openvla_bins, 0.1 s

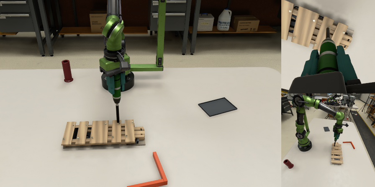R -88 -19 947, -1 83 55, 81 -32 49, 31. Camera 723, 0 -83 -56

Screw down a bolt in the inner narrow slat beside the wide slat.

128 128 129 128 128 128 1
